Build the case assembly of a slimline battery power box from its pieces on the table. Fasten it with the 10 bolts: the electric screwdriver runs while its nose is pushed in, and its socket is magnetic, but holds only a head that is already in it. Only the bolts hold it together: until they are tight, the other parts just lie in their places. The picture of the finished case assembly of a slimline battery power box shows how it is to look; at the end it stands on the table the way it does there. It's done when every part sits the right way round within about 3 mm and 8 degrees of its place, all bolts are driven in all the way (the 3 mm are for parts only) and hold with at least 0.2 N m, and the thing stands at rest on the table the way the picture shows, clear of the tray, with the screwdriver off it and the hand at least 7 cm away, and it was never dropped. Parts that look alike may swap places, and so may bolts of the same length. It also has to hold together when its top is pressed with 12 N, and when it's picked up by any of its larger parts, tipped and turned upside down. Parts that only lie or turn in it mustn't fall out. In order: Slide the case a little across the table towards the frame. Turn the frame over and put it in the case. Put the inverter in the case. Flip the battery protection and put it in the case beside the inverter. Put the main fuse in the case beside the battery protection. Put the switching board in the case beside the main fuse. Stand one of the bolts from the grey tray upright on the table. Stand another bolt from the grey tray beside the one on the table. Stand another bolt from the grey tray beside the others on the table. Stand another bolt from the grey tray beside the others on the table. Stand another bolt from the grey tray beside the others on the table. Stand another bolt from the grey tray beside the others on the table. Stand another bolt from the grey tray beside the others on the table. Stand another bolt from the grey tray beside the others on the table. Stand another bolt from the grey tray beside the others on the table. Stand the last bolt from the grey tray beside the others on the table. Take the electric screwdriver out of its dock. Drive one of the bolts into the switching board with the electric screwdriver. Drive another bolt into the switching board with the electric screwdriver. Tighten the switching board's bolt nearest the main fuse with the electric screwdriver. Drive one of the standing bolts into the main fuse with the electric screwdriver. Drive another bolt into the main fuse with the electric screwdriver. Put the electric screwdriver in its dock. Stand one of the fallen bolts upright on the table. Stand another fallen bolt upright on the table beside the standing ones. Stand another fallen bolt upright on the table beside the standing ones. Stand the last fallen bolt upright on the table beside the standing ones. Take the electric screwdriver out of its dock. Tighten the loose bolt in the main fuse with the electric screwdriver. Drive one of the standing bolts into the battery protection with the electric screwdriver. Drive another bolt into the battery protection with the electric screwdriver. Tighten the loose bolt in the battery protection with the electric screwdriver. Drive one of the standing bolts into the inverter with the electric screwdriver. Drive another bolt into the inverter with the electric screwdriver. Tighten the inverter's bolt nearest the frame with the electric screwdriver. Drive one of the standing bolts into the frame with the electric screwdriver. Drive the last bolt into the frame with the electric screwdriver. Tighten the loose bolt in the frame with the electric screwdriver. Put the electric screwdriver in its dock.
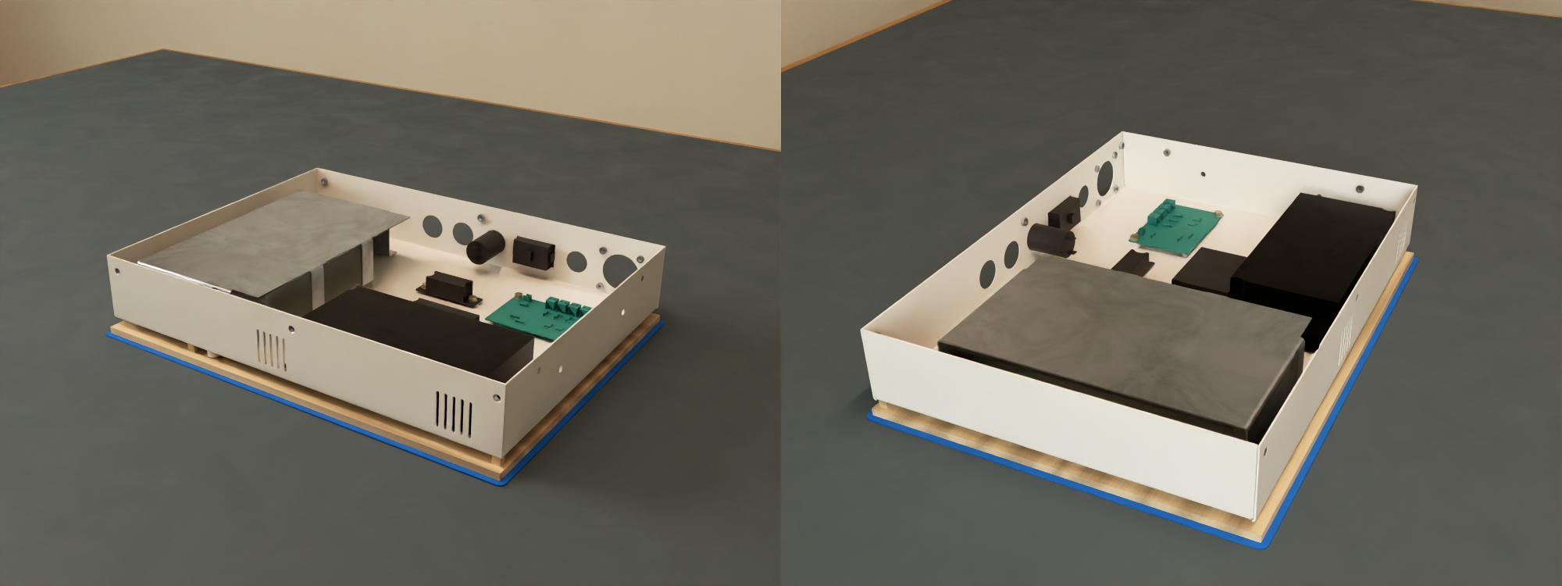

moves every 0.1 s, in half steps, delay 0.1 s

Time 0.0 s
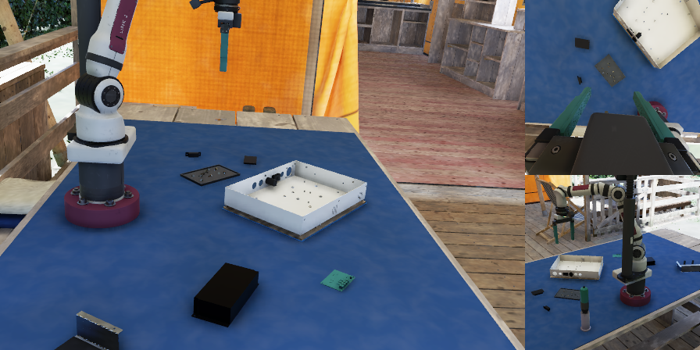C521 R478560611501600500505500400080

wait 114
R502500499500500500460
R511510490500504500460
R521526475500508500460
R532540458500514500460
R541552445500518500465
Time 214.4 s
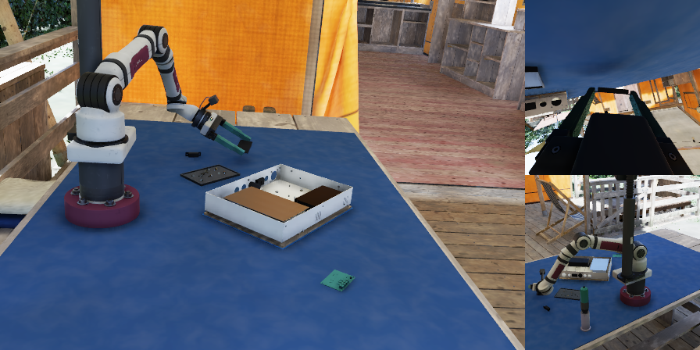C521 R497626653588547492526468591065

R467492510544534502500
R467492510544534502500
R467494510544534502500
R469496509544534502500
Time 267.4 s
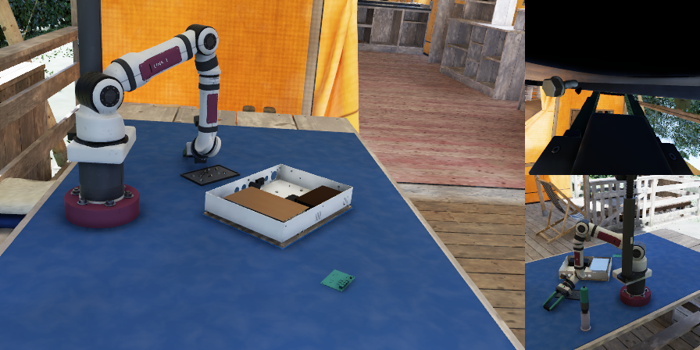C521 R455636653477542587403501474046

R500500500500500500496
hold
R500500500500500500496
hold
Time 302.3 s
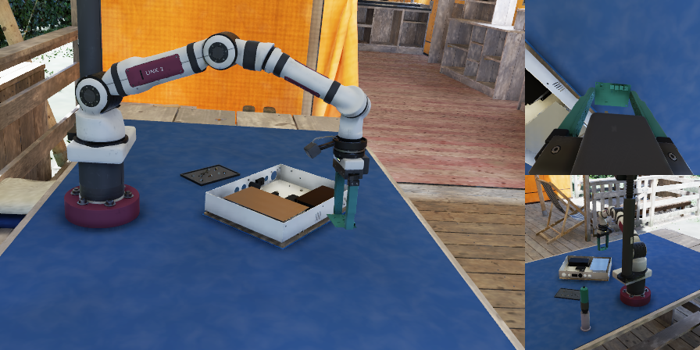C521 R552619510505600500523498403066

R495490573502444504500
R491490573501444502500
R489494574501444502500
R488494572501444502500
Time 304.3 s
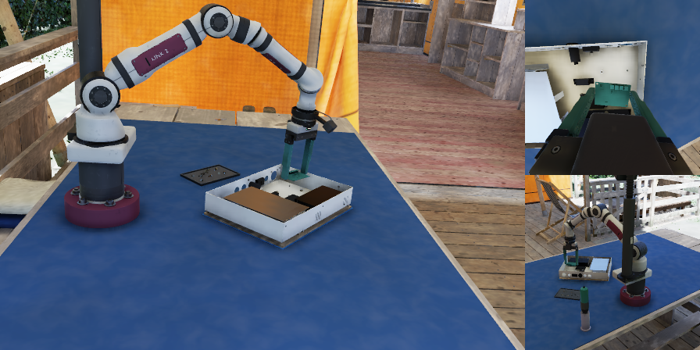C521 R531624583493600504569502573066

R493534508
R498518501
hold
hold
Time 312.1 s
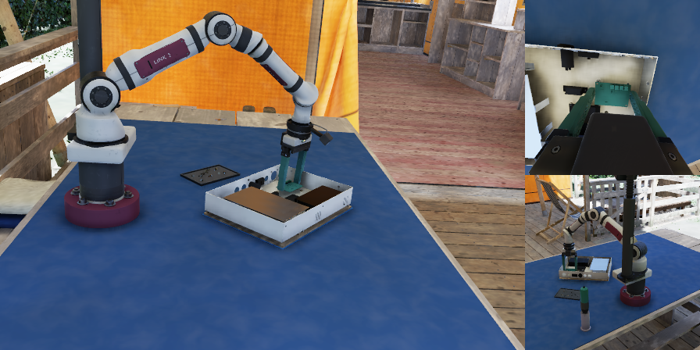C521 R529632586492600504561502579066

R499510503
R500506500
R500502500
hold
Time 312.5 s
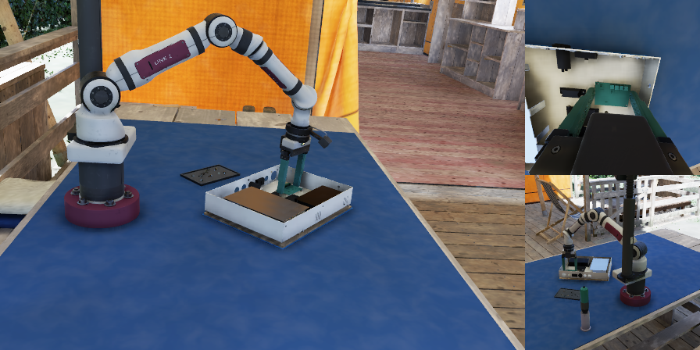C521 R529634587493600504561502579066

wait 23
R500502500
hold
hold
hold
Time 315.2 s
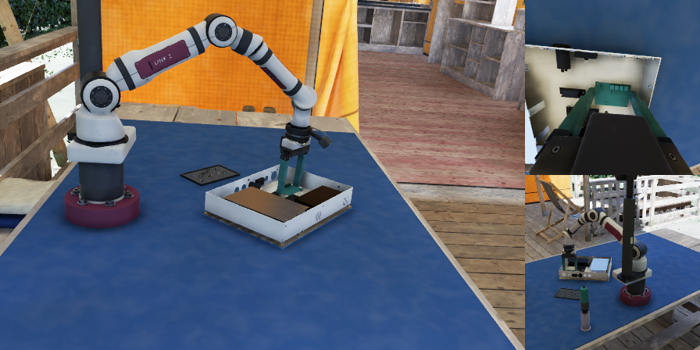C521 R529635587493600504561501579066

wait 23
R499502498500500500505
hold
hold
R500496500
R500490500
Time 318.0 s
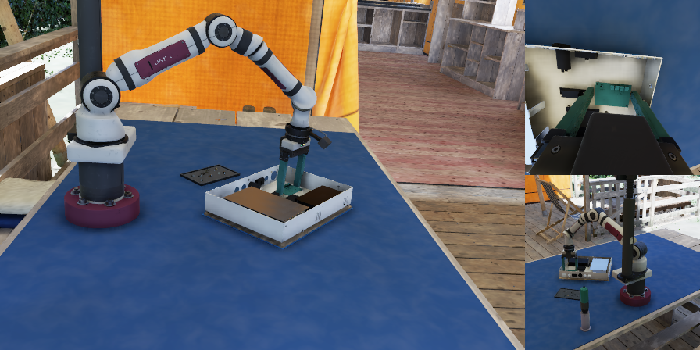C521 R529635587493600504561501579071

R500484500
R500480500
R499484498
hold
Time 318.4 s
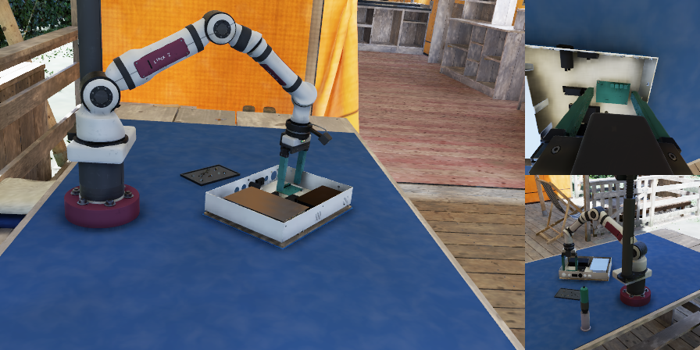C521 R529632587493600504561501579071

hold
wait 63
R500498500
R503490501
R496480500
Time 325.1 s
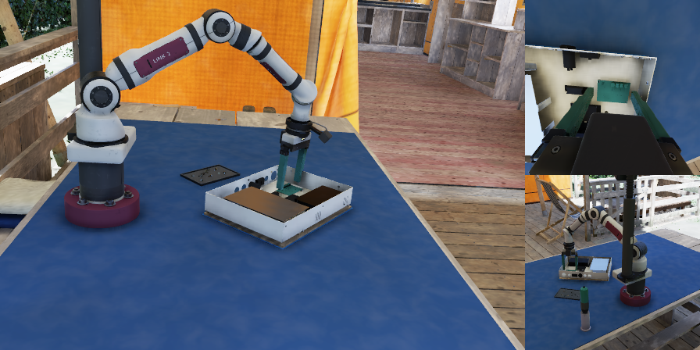C521 R529631586493600504561501579071

R478468500
R456460507498500501497
R434454521497498499508
R417452532
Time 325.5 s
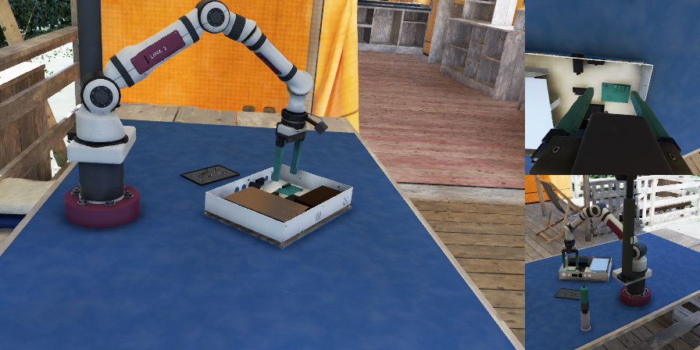C521 R524624587494600504561501579071

R411454537496500502508
R409458543496500502500
R409462545
R409466545498498501500
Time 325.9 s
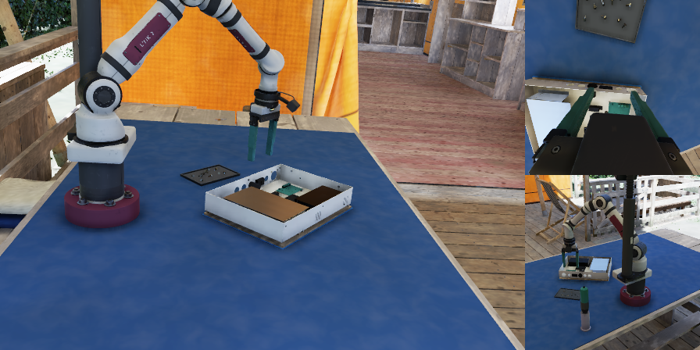C521 R506614595496600501561502579069

R409470545497500499497
R407472546497500499500
R407476546498500501497
R415486549498500501500
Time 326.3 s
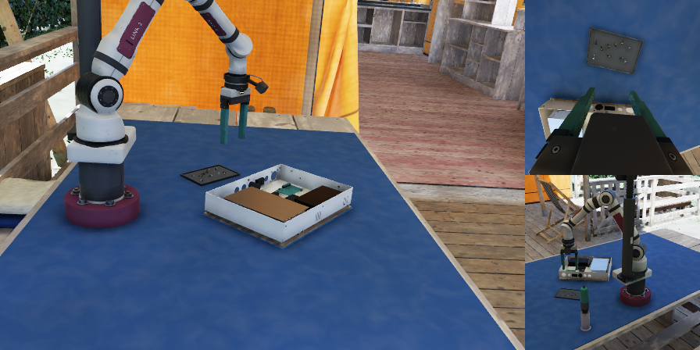C521 R486607605498600499560502580065

R433504553500498500497
R455518548500498500500
R480524531501500502497
R497520515
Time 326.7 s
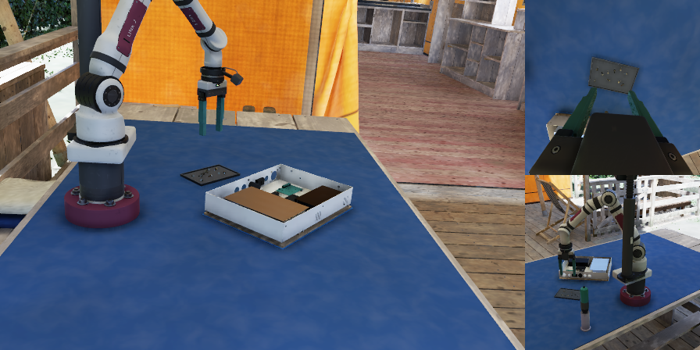C521 R471608616500600498560502580056

R500510504501500502497
hold
R500502500500500500497
hold
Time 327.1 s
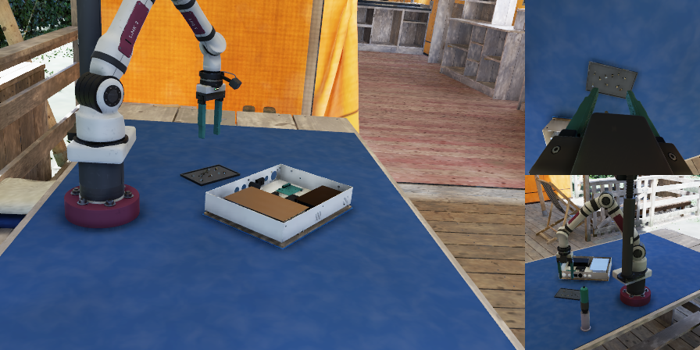C521 R471610617499600498560502580053

R500500500500500500497
hold
R500500500500500500497
hold
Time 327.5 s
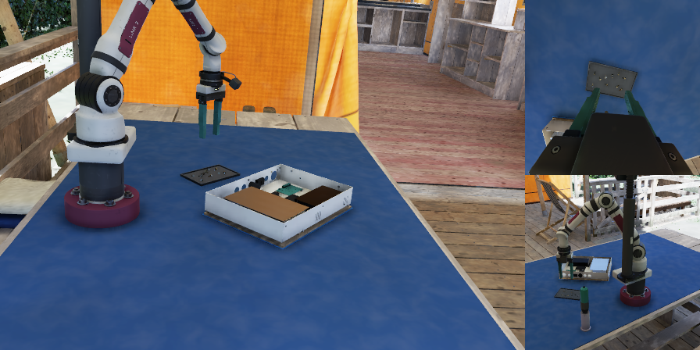C521 R471610617499600498560502580044

R500500500500500500497
hold
R500500500500500500497
hold
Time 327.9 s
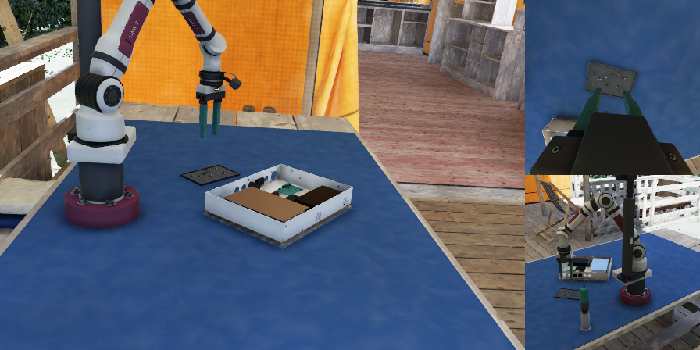C521 R471610617499600498560502580041

R500500500500500500497
hold
R500500500500500500497
hold
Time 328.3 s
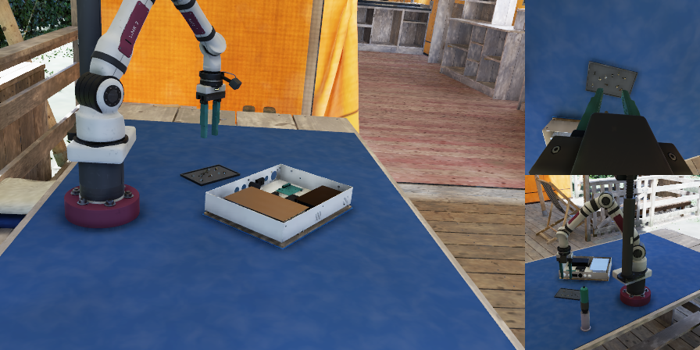C521 R471610617499600498560502580035

R500500500500500500497
hold
R500500500500500500497
hold
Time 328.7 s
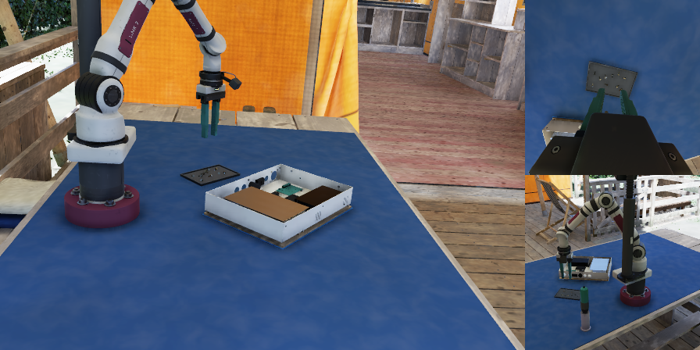C521 R471610617499600498560502580026

R500500500500500500497
hold
R500500500500500500497
hold
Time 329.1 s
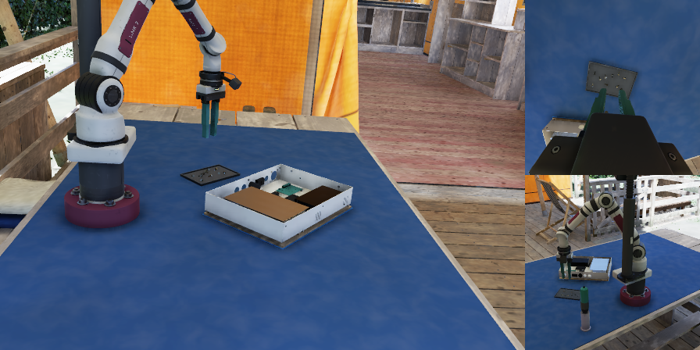C521 R471610617499600498560502580023

R500500500500500500497
hold
R500500500500500500497
hold
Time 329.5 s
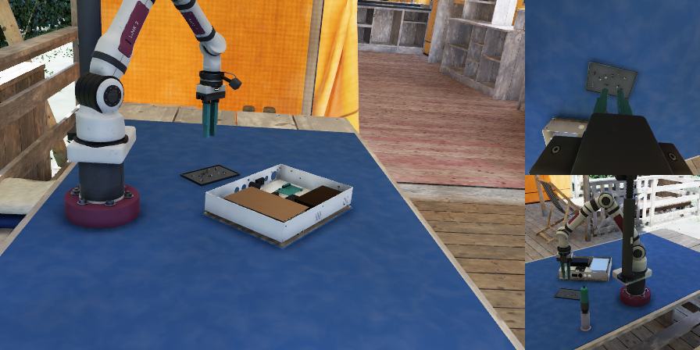C521 R471610617499600498560502580014

R500500500500500500497
hold
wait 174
R500502500
R500514491501502502500
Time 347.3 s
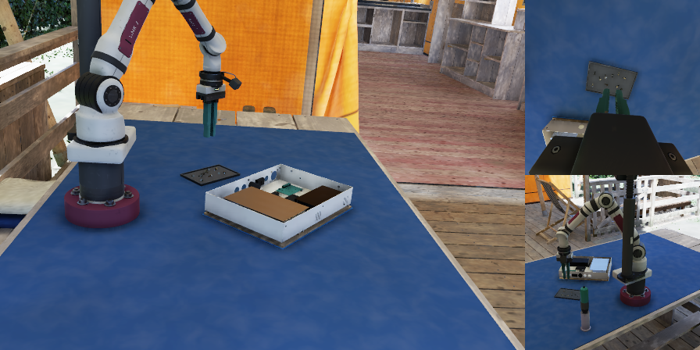C521 R471610617499600498560502580011

R501528477503506501500
R500544462504508503500
R497556452502510504500
R496564448502510504500
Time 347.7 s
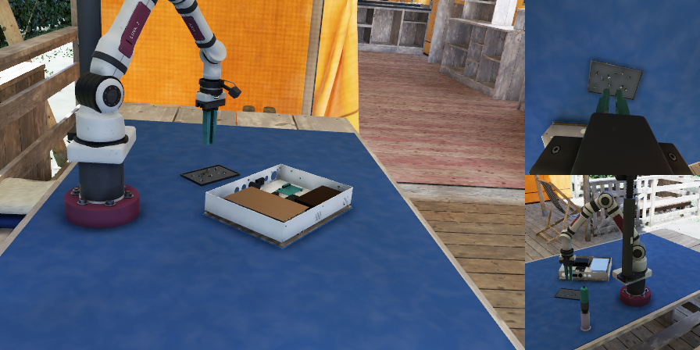C521 R471616612498600500563501578011

R496568448505510504500
R495558455504510503500
R495544464501508502500
R497532477
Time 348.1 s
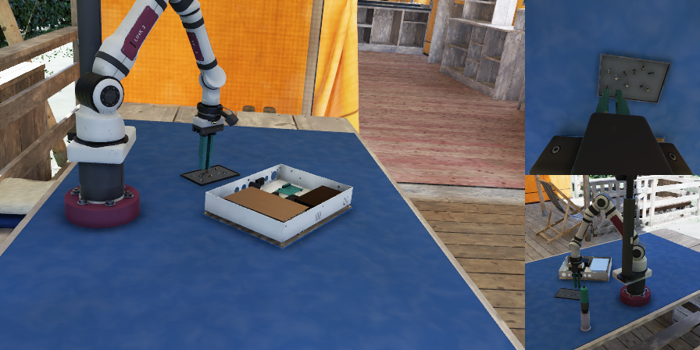C521 R470630602494600503568502573011

R499522489
R500512496500500500500
hold
hold
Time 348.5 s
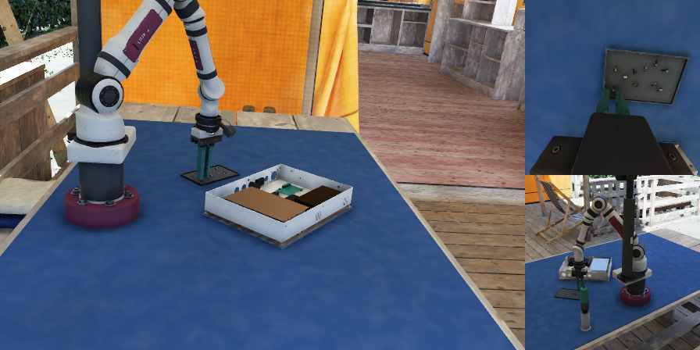C521 R470636599494600503569502572011

hold
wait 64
R500502500500504500500
R502508499500512500500
R502512499500512500500
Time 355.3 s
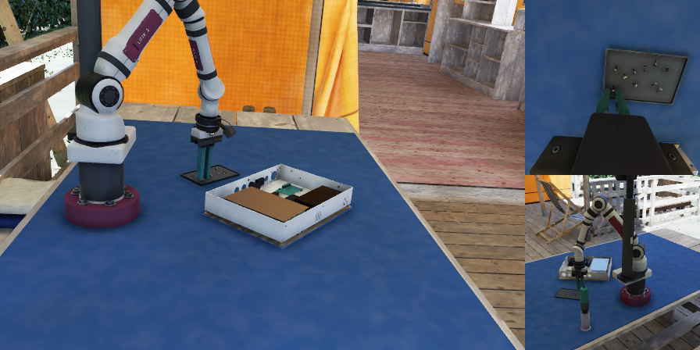C521 R470636599494600504570502571011

R501512502
hold
hold
R500502500502500499497
